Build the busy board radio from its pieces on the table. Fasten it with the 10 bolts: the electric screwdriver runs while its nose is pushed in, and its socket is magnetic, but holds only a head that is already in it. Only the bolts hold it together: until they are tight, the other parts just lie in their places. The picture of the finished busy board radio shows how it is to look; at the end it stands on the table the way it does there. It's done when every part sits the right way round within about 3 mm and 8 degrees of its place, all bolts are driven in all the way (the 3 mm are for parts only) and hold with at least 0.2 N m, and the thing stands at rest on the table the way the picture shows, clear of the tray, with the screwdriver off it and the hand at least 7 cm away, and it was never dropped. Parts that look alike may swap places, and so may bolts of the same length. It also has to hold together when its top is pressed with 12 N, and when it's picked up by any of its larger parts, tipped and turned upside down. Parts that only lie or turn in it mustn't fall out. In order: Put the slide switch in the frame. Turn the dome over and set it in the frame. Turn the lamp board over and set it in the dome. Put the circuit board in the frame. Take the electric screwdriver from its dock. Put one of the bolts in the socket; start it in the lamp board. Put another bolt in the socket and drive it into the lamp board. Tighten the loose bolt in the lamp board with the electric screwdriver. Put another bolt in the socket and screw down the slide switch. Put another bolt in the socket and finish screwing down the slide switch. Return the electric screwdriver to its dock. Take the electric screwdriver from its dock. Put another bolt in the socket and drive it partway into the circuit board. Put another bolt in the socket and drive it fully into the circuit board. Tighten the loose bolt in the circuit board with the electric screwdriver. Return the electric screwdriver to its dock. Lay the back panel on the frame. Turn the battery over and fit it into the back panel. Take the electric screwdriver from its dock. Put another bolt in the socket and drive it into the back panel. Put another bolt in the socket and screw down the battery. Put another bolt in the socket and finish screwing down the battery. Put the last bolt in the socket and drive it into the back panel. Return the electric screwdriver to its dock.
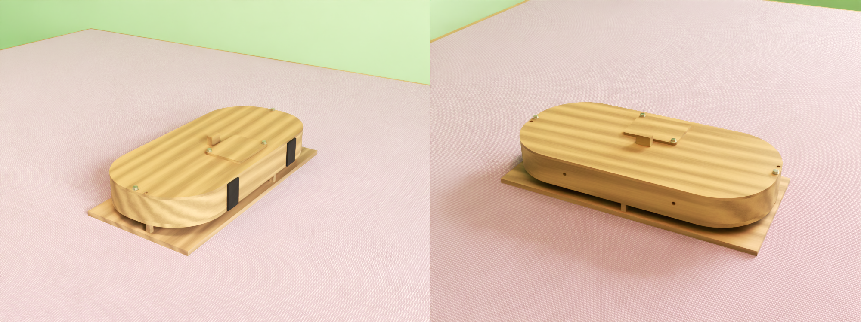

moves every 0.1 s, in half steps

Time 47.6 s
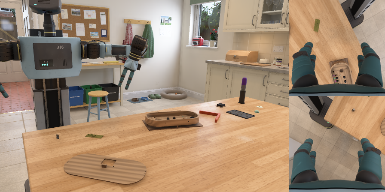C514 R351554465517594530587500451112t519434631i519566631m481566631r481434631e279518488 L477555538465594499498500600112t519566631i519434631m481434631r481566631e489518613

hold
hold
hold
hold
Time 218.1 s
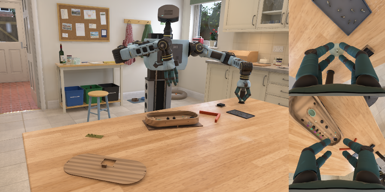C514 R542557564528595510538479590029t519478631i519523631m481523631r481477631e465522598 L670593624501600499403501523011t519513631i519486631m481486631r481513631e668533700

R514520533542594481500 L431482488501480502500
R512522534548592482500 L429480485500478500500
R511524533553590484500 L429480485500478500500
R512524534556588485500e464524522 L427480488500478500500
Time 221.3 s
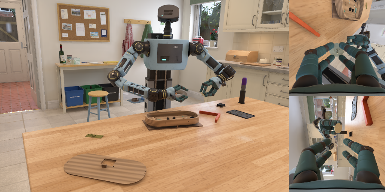C514 R569581605596499528501600500029t519477631i519523631m481523631r481477631e453564630 L600582608424561478441421483010t519512631i519486631m481487631r481513631e655558694

R505500504500500500500 L471502493490500535500
L470502492491498537500
L468502493489498538500
L468500493488500536500
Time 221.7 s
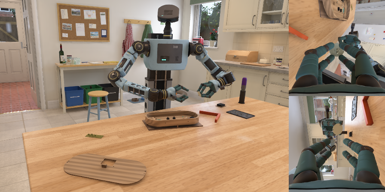C514 R570581606596499528501600500029t519477631i519523631m481523631r481477631e453565630 L594581606412541475461409488010t519512631i519486631m481487631r481513631e650564695

L469500494488500536500
L469502494488500536500
L471502493490500535500
L471502493491500533500
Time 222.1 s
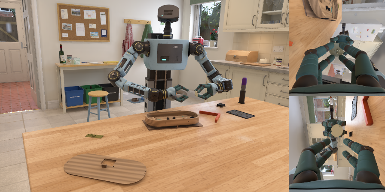C514 R570581606596499528501600500029t519477631i519523631m481523631r481477631e453565630 L589581605406520473481402494010t519512631i519486631m481487631r481513631e643570695

L474502494492500527500
L477502497493498525500
L481502499495498519500
L487502501494498515500
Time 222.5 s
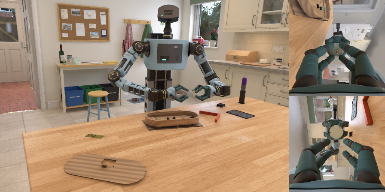C514 R570581606596499528501600500029t519477631i519523631m481523631r481477631e453565630 L585582604404505472495400498010t519512631i519486631m481487631r481513631e637574695

L491502500497500511500
L494500501
hold
hold
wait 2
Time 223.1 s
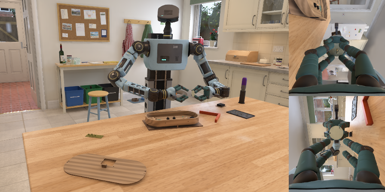C514 R570581606596499528501600500029t519477631i519523631m481523631r481477631e453565630 L584582604404502472499400499010t519512631i519486631m481487631r481513631e635575695

L498498501498500501500
hold
hold
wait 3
R503498501 L501500502
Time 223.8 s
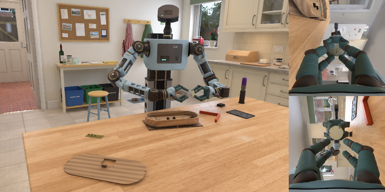C514 R570581606596499528501600500029t519477631i519523631m481523631r481477631e453565630 L584581603404501472499400500010t519512631i519486631m481487631r481513631e635575694

R506496499501500502500
R514496497504502503500
R523496496505502504500
R526496497505502504500
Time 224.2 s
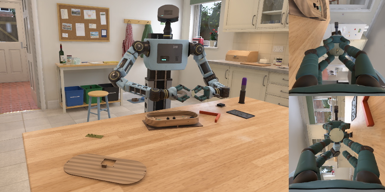C514 R573581605596500527499600502029t519477631i519523631m481523631r481477631e455565628 L584582603404501472499400500010t519512631i519486631m481487631r481513631e635575694

R522496499
R514498501
hold
hold
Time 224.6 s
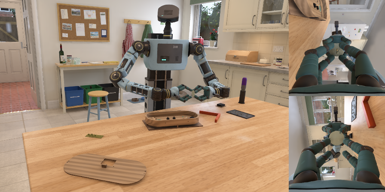C514 R575581605596501527498600503029t519477631i519523631m481523631r481477631e457565627 L584582603404501472499400500010t519512631i519486631m481487631r481513631e635575694

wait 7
R501498502501502502500
R504498503
R506498503
R507498505
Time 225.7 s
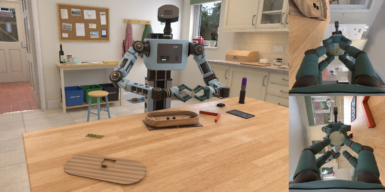C514 R575581605597501526498600503029t519477631i519523631m481523631r481477631e457565627 L584582603404501472499400500010t519512631i519486631m481487631r481513631e635575694

R507498505
R506500506
R506500503
R506498503
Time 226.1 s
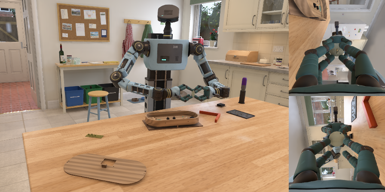C514 R577581605597501526498600503029t519477631i519523631m481523631r481477631e457565627 L584582603404501472499400500010t519512631i519486631m481487631r481513631e635575694

R506496503
R506496503
R506498503
R498500501
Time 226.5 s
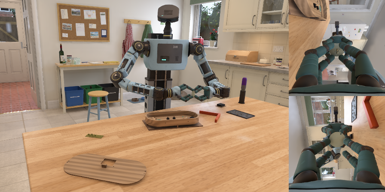C514 R578580605597501526498600503030t519477631i519523631m481523631r481477631e458566626 L585582604404501472499400500010t519512631i519486631m481487631r481513631e635575695

Ri500499500
hold
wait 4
R501498502t500500499
R504498503t500502499i500499500m500499500r500501500
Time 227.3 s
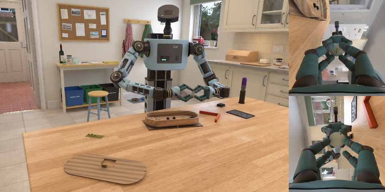C514 R577580605597501526498600503029t519477631i519523631m481523631r481477631e458566627 L585582603404501472499400500010t519512631i519486631m481487631r481513631e635575694

Rt500503499i500496499m500496499r500504499
Rt500506499i500491498m500491498r500509498
Rt500506499i500490497m500490497r500510497
Rt500505499i500491498
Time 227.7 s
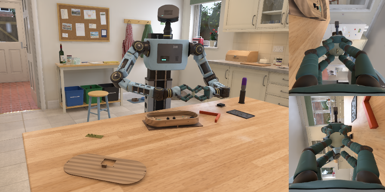C514 R578580605597502526498600503023t519481630i519520630m481518630r481482630e458566627 L585582603404501472499400500010t519512631i519486631m481487631r481513631e635575695

hold
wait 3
R499498503500500500500
R497498504
hold
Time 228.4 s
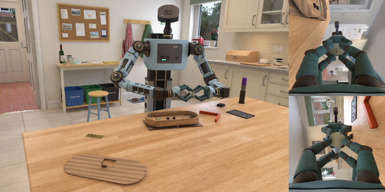C514 R578580605597502525497600503023t519481630i519520631m481512628r481488628e458566627 L585582604404501472499400500010t519512631i519486631m481487631r481513631e635575695

hold
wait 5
Ri500493498m500501501r500499501 Lt499498499i500505499m500505499r500496499
R498500501t500502500i500494498m500502501r500498501 Lt499502499i500500499m500500499r500501499
Ri500495499 Lt499506500i500495500m500495500r500506500
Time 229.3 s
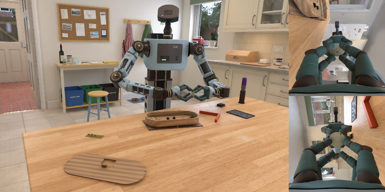C514 R577580605597502525498600503023t519481630i519520631m481513629r481487629e458565627 L584582604404501472499400499011t519513631i519487631m481487631r481513631e635575695

Rm500502501r500498501 Lt499507500i500493500m500493500r500507500
Rt500502500i500496499m500502501r500498501 Lt500507501i500493501m500492501r500508501
Lm500496500r500504500
Ri500497499m500502500r500498500 Lt500501500i500499500r500502500
Rt500501499
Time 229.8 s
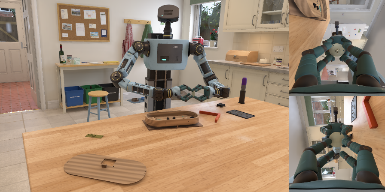C514 R577580605597501526498600503023t519481631i519519631m481515630r481485630e458566627 L584582603404501472499400500025t519521631i519480631m481480631r481520631e635575694

hold
hold
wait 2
L501500502
L504500503
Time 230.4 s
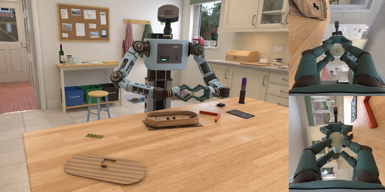C514 R577580605597502526498600503023t519480630i519519631m481516629r481484629e458566627 L584582603404501472499400500024t518520631i519480631m481480631r481520631e635575694

L512500505
L523500508
L536498512
L548498516
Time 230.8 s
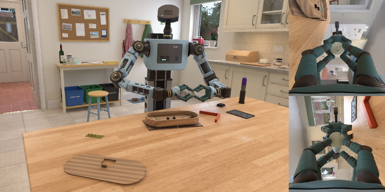C514 R577580605597501526498600503023t519480630i519519631m481516629r481484629e458566627 L588582604404501472499400500024t518520631i519480631m481480631r481520631e636575695

L560498521495502496500
R499498503499500503500 L568498524490502490500
R501498502497500506500 L571494524478506478500
R501498502497500511500 L567490522468510463500
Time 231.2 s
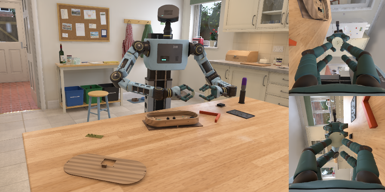C514 R578580605597503525496600503023t519480630i519519631m481516629r481484629e457565626 L599582608404505473494400505024t518520631i519480631m481480631r481520631e640572698

R498498501495500516500 L561484519455518452500
R497496502494500522500 L555482517446522441500
R497494502492500527500 L552478515440530438500
R499494503492500530500 L551478513438536434500
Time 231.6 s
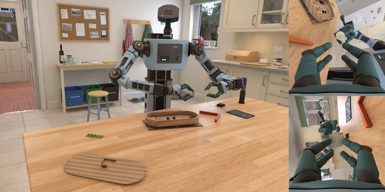C514 R578580605596515525484599500023t519480630i519519631m481516629r481484629e455560621 L610580611406528479466413535024t518520631i519480631m481480631r481520631e648566697

R499494503491500533500i500498499 L548478512440542435500
R498494501490500535500 L548480512444548437500
R498492501489500538500 L547480515446554441500
R498492501489500538500 L550478515449558442500
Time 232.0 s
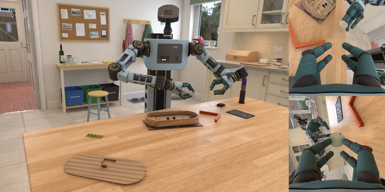C514 R578580606592533524468594495023t519480630i519519630m481516629r481484630e455549612 L618577613416553487453443568024t518520631i519480631m481480631r481520631e655559694

R498492501489500538500 L551478517453564444500
R498494501489500538500e525436454 L551478517457568444500e537442477
R500492500489500538500 L547480515462572448500e539434476
R500492500489500538500 L546482513467574450500e538428478
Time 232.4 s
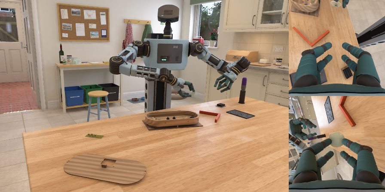C514 R578580605580556521445583489023t519480630i519519630m481516629r481484630e458538604 L628574615438579498477484596024t518520631i519480631m481480631r481520631e661549690

R501492502491500537500 L542484513473572456500e530434481
R499492503491500537500 L539486512478566462500e522446483
R499494503489500538500 L531490510485552469500e516456488
R501494502489500538500 L521492509490538478500
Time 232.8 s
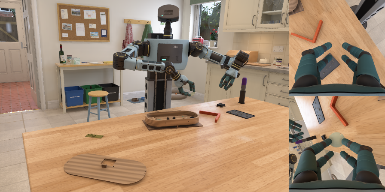C514 R578579605568571518430570485022t519480630i519519630m481516629r481484630e465531599 L635572617458591506511499599024t518520631i519480631m481480631r481520631e666539688

R503494501489500538500e559482478 L510494506495522487500
R505494504489498538500e563546494 L505496504
R502494503489498538500e570600514
R501496502489500538500e577618528
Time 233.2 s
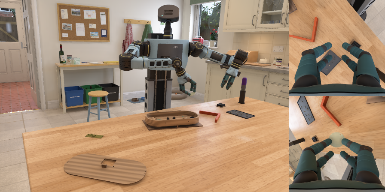C514 R578579606550586513417552481022t519481630i519519630m481516629r481484629e475535598 L638572618466594508524500597024t518520631i519480631m481480631r481520631e666538687

R498496501489502538500e584598531 L498498501500500500500
R499496503488502536500e589570528
R500496504488502536500e587548524
R502498503490500535500e584528519
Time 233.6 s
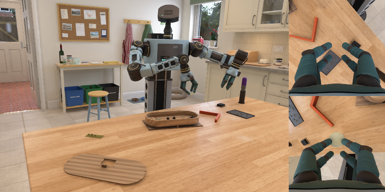C514 R578579605528596506407528479022t519481630i519519630m481516629r481484629e489549602 L638572618466594508524500597024t518520631i519480631m481480631r481520631e666538687

R502498503490500535500e578512516
R502498503491500533500
R502498503492500527500e555496508
R499498503494500522500
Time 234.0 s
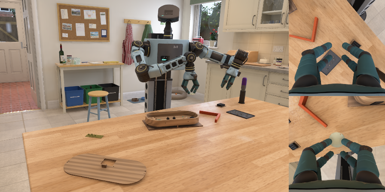C514 R578579605510599502403510478021t519481630i519518630m481516629r481484629e501550604 L638572618466594508524500597024t518520631i519480631m481480631r481520631e666538687

R499498503494500515500
R499498503496500509500e521498504 L497498502
R498500501498500505500
hold
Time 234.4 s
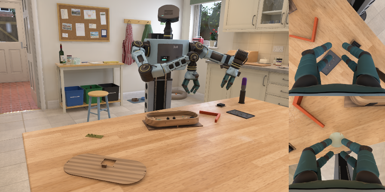C514 R579579606501600499402501478021t519481630i519518630m481516629r481484629e505550605 L638572618466594508524500597024t518520631i519480631m481480631r481520631e666538687

hold
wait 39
R498498501500498500500
R496498497500494500500
R494498497500488500500
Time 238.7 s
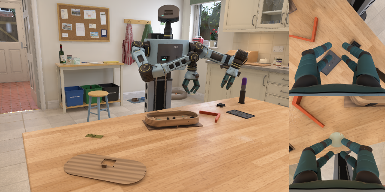C514 R579579605500600500403500477021t519481630i519518630m481516629r481484629e505549605 L638572618466594508524500597024t518520631i519480631m481480631r481520631e666538687

R490500494499482498500
R486500492499474498500e484488488
R484500488499466498500e478476480
R481500483500458500500e471460473
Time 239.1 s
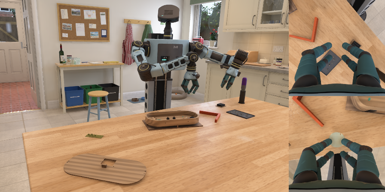C514 R577579604501600499407501463021t519481630i519518630m481516629r481484629e503548603 L638572618466594508524500597024t518520631i519480631m481480631r481520631e666538687

R479500480500452500500e468456472
R476502477499446498500
R476502477501440497500e467470482
R475502475501436497500e467464482
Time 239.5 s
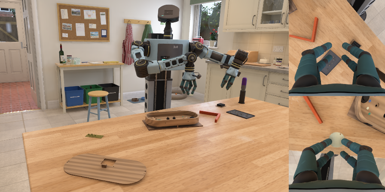C514 R573579600502600499423501436021t519481630i519518630m481516629r481484629e497542599 L638572618466594508524500597024t518520631i519480631m481480631r481520631e666538687

R475500475499434498500
R473502476499434498500
R473502476499434498500
R474504474500436500500
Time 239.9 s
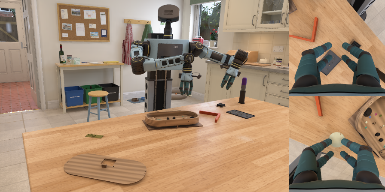C514 R569580596503600500453501412021t519481630i519518630m481516629r481484629e492537597 L638572618466594508524500597024t518520631i519480631m481480631r481520631e666537687

R472502474499436498500
R473502476499436498500e474484494
R476500477499434498500
R475500475499434498500
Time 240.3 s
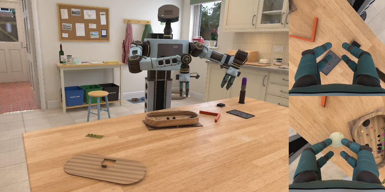C514 R565580593504600500485501401021t519481630i519518630m481516629r481484629e487535596 L638572618466594508524500597024t518520631i519480631m481480631r481520631e666538687

R474502474499434498500
R474502474499436498500
R474502474497436499500
R474500474497436499500
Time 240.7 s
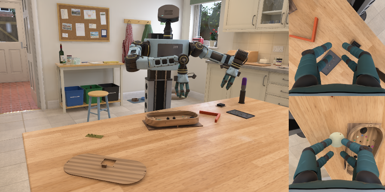C514 R560581588504600501529500404021t519481630i519518630m481516629r481484629e483534596 L638572618466594508524500597024t518520631i519480631m481480631r481520631e666538687

R474502474497434499500
R472502474499434498500
R472504474499434498500
R472502474496434497500
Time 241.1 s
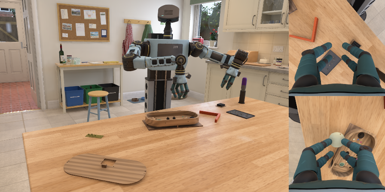C514 R556581583504600502564499423021t519481630i519518630m481516629r481484629e479532596 L638572618466594508524500597024t518520631i519480631m481480631r481520631e666538687

R474502474496434497500
R474502474496436497500e481486499
R474502474497436499500
R474500474497436499500
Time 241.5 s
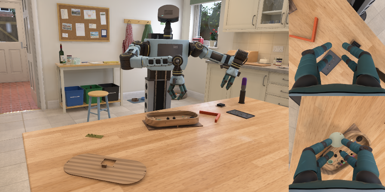C514 R551582578505600502588496453021t519481630i519518630m481516629r481484629e475531596 L638572618466594508524500597024t518520631i519480631m481480631r481520631e666538687

R474498474497434499500
R473500472497434499500
R473500472496434497500
R474502474496436497500
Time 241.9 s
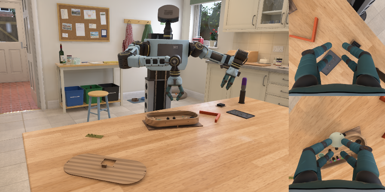C514 R547582573505600502599495486021t519481630i519518630m481516629r481484629e472530597 L638572618466594508524500597024t518520631i519480631m481480631r481520631e666538687

R474502474496436497500
R474504474496436497500
R474504474496434497500
R475502475495434498500
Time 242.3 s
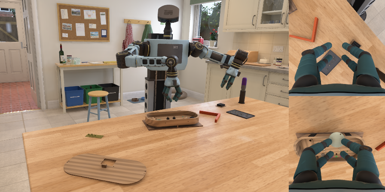C514 R543583568506600502597494524021t519481630i519518630m481516629r481484629e469529597 L638572618466594508524500597024t518520631i519480631m481480631r481520631e666538687

R475502475495434498500
R476500477495434498500
R476500477496436497500
R476500477495436498500
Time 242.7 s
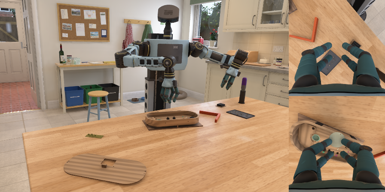C514 R538583563506600502577494564021t519481630i519518630m481516629r481484629e467529598 L638572618466594508524500597024t518520631i519480631m481480631r481520631e666538687

R476500477495436498500
R475500475495434498500
R475502475495434498500
R475502475495434498500
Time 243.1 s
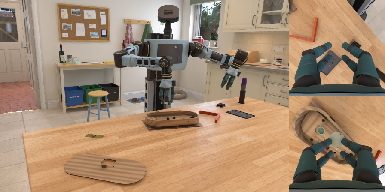C514 R535583558506600502551495586021t519481630i519518630m481516629r481484629e466528598 L638572618466594508524500597024t518520631i519480631m481480631r481520631e666538687

R475502475495436498500
R475502475495438498500
R477500476495440498500
R479500480496446497500
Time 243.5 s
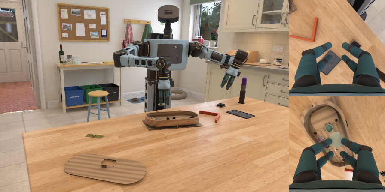C514 R530584553507600501511498599021t519481630i519518630m481516629r481484629e465528599 L638572618466594508524500597024t518520631i519480631m481480631r481520631e666538687

R481500483496452497500e497492499
R483502486496460497500 Le501494497
R487502489497468499500t500502500i500498500m500499500r500501500
R491500491497478499500
